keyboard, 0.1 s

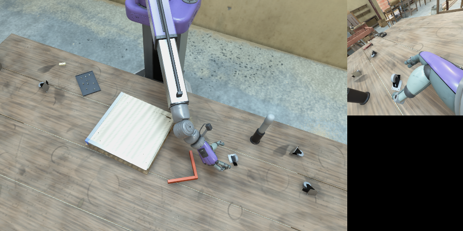R 276 1027 449, 79 56 26, 17 20 -96, 87, tips 15 -3 122, 23 98 121, 6 98 123, -9 31 79, -18 32 70. Base. Camera 1107, 5 85 53, 100 -5 0

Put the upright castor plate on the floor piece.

> d1 r1 s1 k3 q3 j2 x18 thumb 0 4 0 index 0 -3 1 middle 0 -4 0
